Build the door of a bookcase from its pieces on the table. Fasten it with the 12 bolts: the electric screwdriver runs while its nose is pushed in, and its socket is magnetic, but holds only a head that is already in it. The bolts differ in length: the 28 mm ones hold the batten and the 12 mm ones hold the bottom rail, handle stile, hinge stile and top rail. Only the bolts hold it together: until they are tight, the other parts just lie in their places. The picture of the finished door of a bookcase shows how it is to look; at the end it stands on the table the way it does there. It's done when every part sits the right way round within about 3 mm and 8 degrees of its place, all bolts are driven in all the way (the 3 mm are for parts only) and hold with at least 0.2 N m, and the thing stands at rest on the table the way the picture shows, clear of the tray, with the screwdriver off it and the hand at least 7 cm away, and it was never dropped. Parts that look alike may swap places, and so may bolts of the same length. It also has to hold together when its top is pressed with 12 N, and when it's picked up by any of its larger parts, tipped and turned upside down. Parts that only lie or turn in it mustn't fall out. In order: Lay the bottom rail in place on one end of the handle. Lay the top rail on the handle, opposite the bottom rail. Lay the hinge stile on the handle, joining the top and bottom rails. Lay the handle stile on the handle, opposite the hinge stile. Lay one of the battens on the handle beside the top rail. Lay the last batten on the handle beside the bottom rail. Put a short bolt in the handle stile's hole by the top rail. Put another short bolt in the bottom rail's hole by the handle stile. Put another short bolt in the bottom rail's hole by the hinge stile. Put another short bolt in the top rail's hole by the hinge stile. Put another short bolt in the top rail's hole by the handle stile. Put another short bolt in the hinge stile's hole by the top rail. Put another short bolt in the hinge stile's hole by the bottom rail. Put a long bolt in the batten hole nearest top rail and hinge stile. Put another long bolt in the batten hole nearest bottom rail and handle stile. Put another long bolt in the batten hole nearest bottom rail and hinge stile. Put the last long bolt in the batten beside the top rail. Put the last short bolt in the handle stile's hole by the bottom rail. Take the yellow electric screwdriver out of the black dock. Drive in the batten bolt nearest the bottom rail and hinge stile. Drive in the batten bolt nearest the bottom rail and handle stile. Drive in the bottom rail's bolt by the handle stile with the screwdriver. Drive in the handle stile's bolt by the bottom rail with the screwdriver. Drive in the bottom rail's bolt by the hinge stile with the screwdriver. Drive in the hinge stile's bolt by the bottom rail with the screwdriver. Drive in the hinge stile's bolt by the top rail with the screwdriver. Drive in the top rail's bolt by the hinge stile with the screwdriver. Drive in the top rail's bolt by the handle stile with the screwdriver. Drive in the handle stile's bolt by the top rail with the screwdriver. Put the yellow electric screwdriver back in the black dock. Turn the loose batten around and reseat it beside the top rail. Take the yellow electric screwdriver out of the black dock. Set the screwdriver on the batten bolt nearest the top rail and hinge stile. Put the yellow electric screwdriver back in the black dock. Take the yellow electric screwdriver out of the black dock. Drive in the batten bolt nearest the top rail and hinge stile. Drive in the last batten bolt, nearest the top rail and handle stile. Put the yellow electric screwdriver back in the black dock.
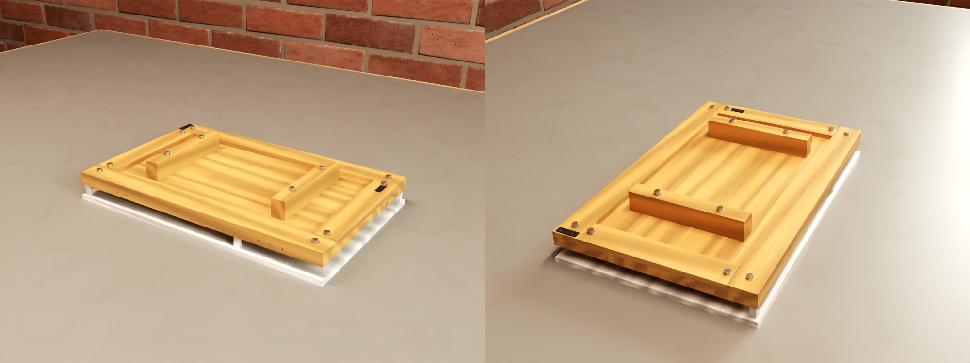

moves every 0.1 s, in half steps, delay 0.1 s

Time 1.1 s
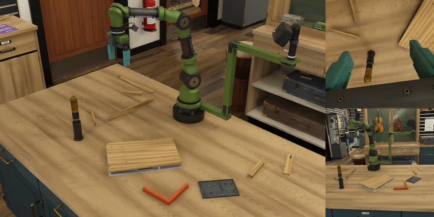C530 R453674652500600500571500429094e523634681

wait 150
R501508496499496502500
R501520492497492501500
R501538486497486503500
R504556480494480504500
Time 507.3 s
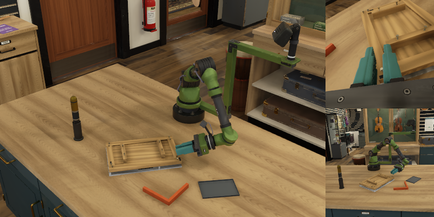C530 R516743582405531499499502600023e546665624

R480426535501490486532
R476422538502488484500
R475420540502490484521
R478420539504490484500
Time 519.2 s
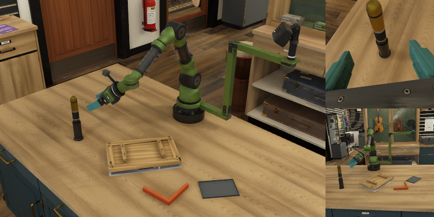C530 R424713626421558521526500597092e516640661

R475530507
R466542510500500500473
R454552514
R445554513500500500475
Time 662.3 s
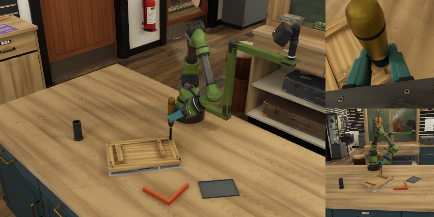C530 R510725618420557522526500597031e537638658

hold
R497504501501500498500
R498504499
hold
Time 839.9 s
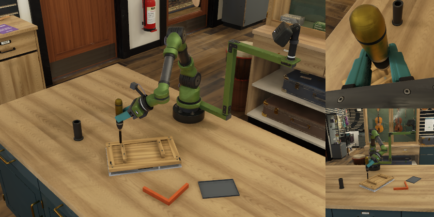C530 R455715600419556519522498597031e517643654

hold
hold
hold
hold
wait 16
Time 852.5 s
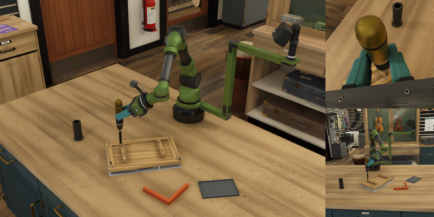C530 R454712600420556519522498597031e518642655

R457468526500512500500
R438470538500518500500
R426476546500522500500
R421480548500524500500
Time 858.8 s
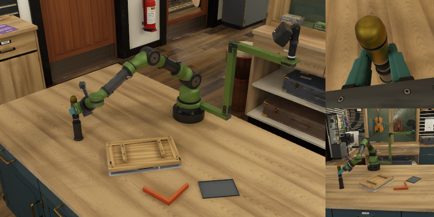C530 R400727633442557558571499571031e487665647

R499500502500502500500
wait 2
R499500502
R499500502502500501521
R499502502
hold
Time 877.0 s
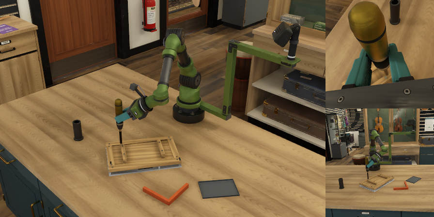C530 R455716599421557523527499596031e516644652

R507498492
hold
hold
hold
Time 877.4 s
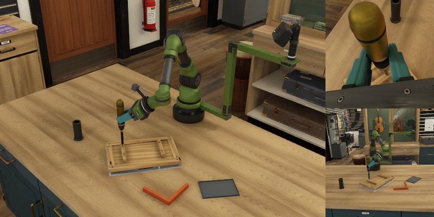C530 R457715598421557523527499596031e516645651

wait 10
R501502498
R501506498
R500506500
R502506501
R500506500
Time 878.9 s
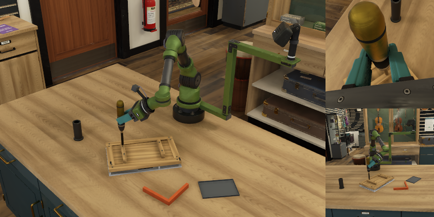C530 R457717598421557523527499596031e516645650

R500506500
R500510500
R500510500
R500510500
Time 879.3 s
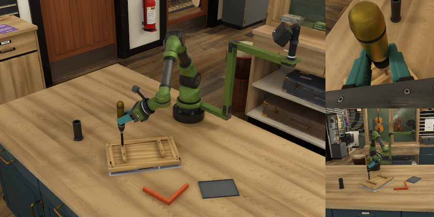C530 R457717598420556523527499596031e516645650

hold
hold
R500506500498500499500
hold
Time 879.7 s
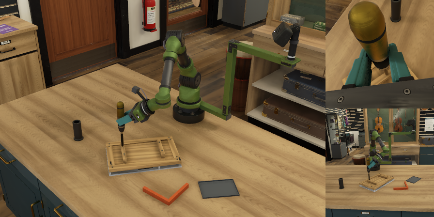C530 R457718598420556523527498596031e515645650

hold
hold
hold
hold
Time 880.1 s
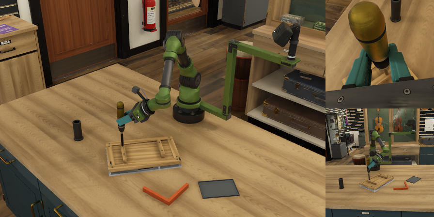C530 R457718598420556523527498596031e515645650

hold
hold
hold
hold
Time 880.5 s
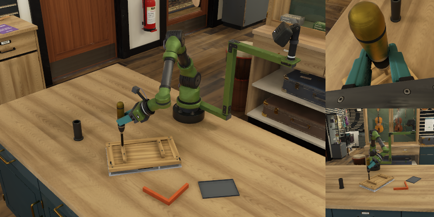C530 R457718598420556523527498596031e515645650

hold
hold
hold
hold
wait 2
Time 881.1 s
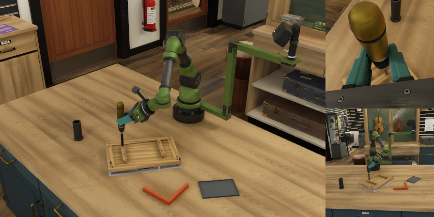C530 R457718598420556523527498596031e515645650

R499506502
R497508501
hold
hold
R500508500
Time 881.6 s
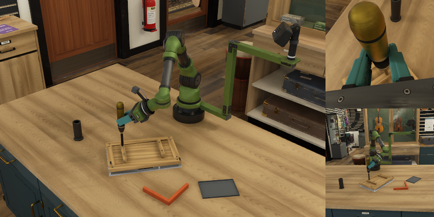C530 R456718598421556523527498596031e515645650

hold
hold
hold
hold
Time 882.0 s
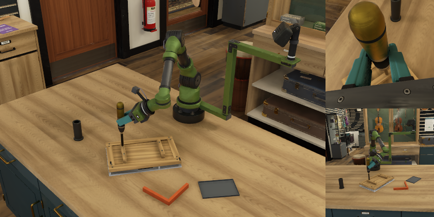C530 R456718598420556523527498596031e515645650

hold
hold
R499508502
hold
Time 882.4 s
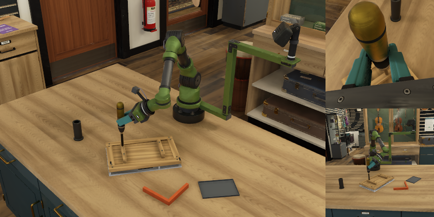C530 R457718598420556523527498596031e515645650

hold
hold
R498508499
hold
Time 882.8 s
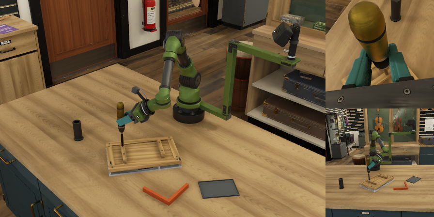C530 R457719598420556523527499596031e515645650

hold
hold
R500508500
hold
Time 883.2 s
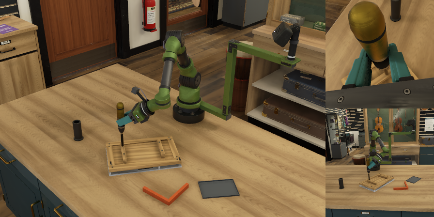C530 R456719598421556523527498596031e515646649

hold
hold
hold
hold
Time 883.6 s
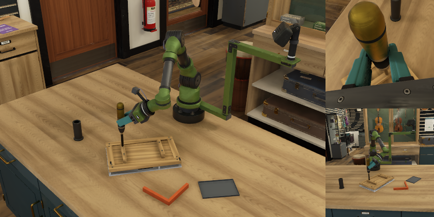C530 R457719598420556523527498596031e515646649

hold
R500508500
hold
hold
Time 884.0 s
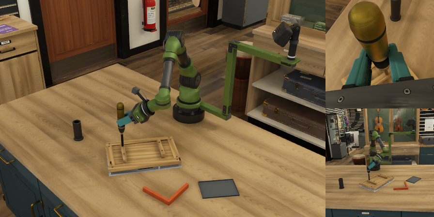C530 R457719598420556523527498596031e515646649

hold
hold
hold
R498508499
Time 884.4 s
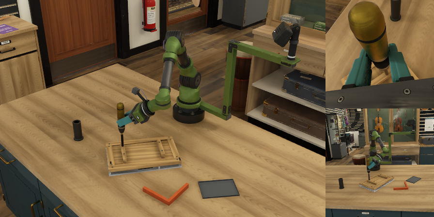C530 R457719598420556523527498596031e515646649

hold
hold
hold
hold
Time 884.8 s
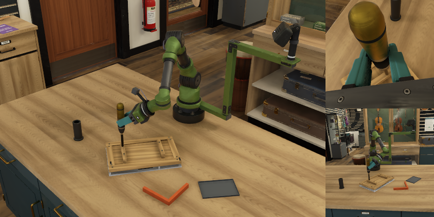C530 R457719598421556523527498596031e515646649

hold
R500508500
hold
hold
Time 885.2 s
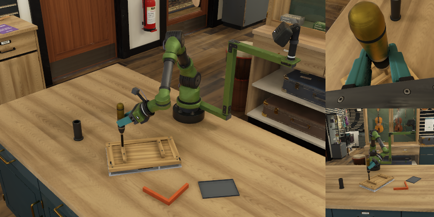C530 R457720598420556523527498596031e515646649

hold
hold
hold
Re490502503
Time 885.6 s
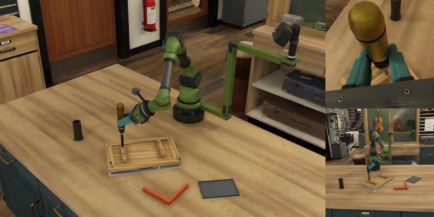C530 R457720598420556523527498596031e515646649

hold
R498508499
hold
hold
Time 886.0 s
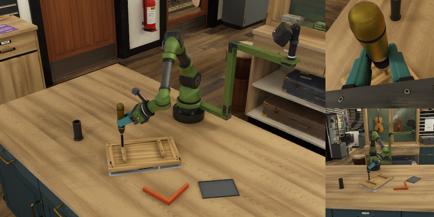C530 R457720598420556523526498596031e514646649

hold
R500508500
hold
hold
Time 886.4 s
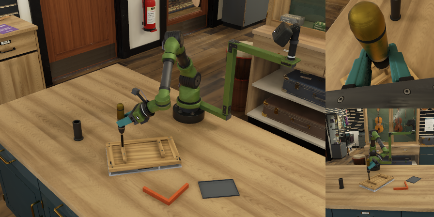C530 R457720598420556523527498596031e514646649

hold
hold
hold
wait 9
R498502499498496499500
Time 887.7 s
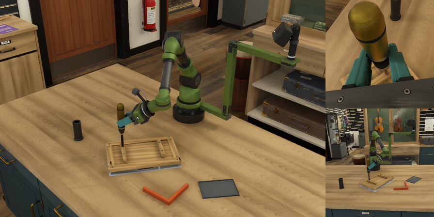C530 R457720598420556523527498596031e514646649

R498498499
R500498500498494499500
R500498500497494501500
R500496500
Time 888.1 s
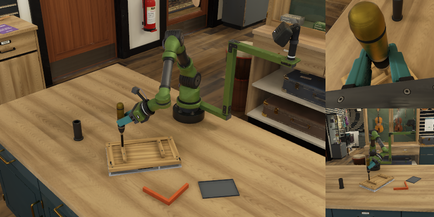C530 R456719598420556520523499597031e514645651

R499494497500496500500
R501492498500496500500
R501492498499496502500
R500494500499500502500
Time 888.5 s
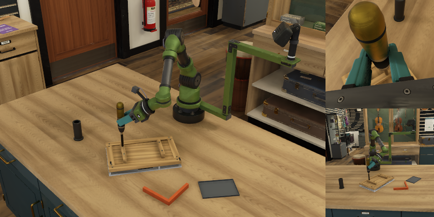C530 R456718598419556518521499598031e515644652

R499494502500504500500
R500492500
R500490500500500500500
R500488500
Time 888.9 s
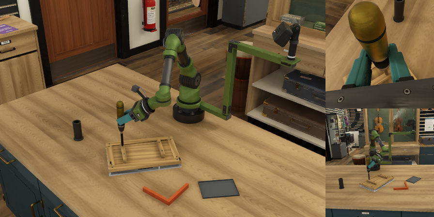C530 R456717598420556519522499598031e515644652

R497492503
R493494506
R490498509
R493498508
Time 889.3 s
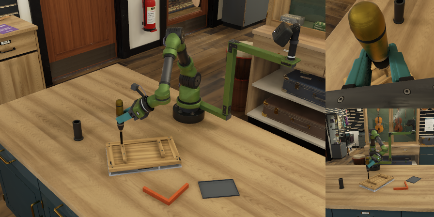C530 R455716599419556518522499598031e515644653

R495498507
hold
R500500500
hold
hold
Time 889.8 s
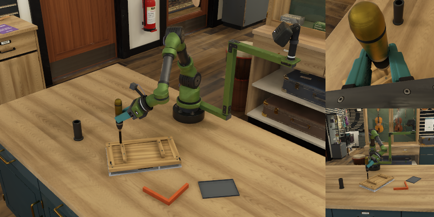C530 R454716600420556518522499598031e515643654

R500498500
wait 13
R501496498
R500488494
R503478486
R506470474500502500500
R509472462499504502500
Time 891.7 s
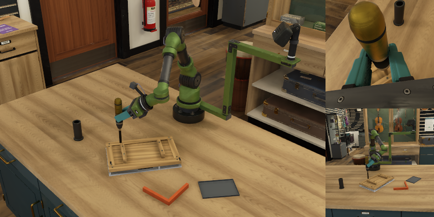C530 R455714598420556518522499598031e516643654

R509486452499506502500
R509504450
R509520456500504500500
R506526468
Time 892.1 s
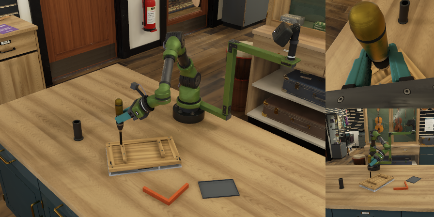C530 R456711589420556521525499597031e515647647

R502518484
hold
hold
hold
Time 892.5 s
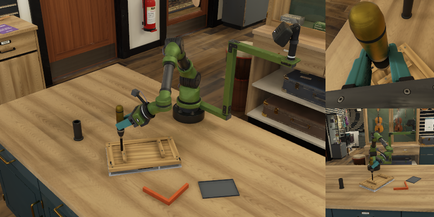C530 R457715584420556522526499597031e514651642

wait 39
R503498499
R503498497
R504498495
R507500492
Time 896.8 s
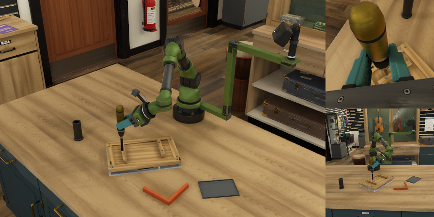C530 R458715584420556522526499597031e515651642

R513500490
R510502491
R507504494
R505502498
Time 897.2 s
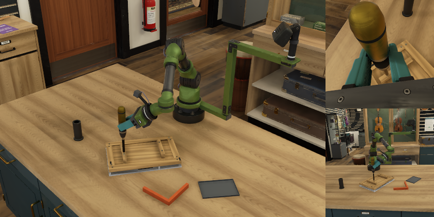C530 R460715582420556522526499597031e515651641

hold
R500498500
hold
hold
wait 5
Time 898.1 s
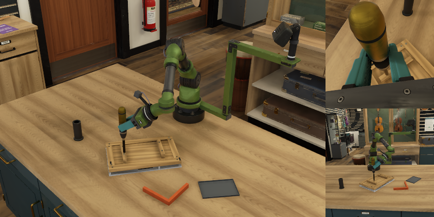C530 R460715582420556522526499597031e515652640

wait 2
R500502500
R500506500
R500506500
R500506500
R500506500
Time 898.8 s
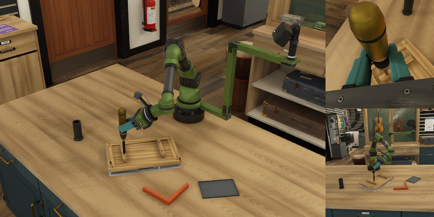C530 R460716582420556522526499597031e515652640

R500506500
R500510500
R499512502
hold
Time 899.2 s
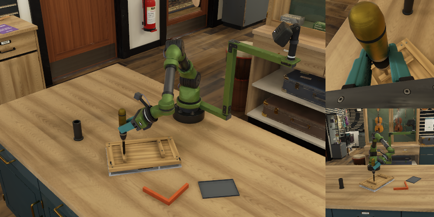C530 R460717582420556522526499597031e515652639

R500510500
hold
R500506500500500500500
hold
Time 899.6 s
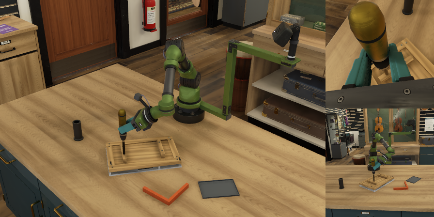C530 R460718582420556522526499596031e515653639

hold
hold
hold
hold
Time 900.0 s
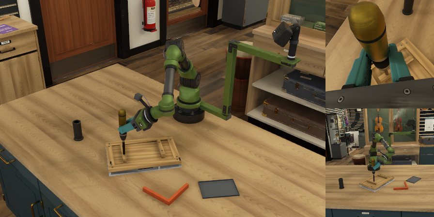C530 R460718582420556522526499597031e515653639

hold
hold
hold
hold
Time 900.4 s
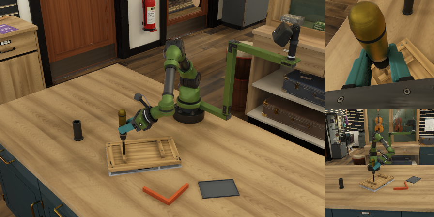C530 R460718582420556522526499597031e515653639

hold
hold
hold
hold
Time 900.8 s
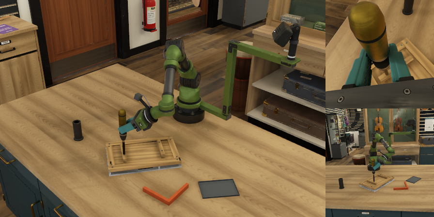C530 R460718582420556522526499597031e515653639

hold
hold
hold
hold
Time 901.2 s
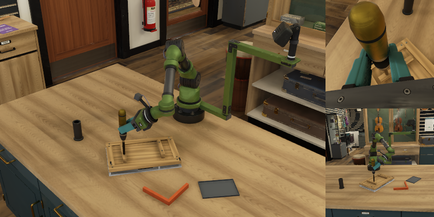C530 R460718582420556522526499597031e515653639

R497506501
hold
R497508501
hold
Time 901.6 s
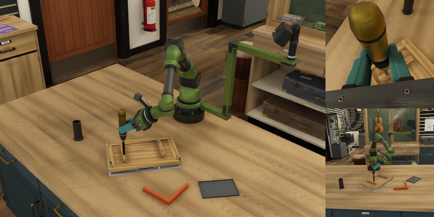C530 R460718582420556522526499597031e515653639

R499508502
hold
R497508501
hold
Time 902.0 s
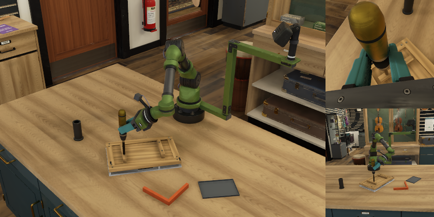C530 R460718582420556522526499597031e515653639

hold
hold
hold
R499508502
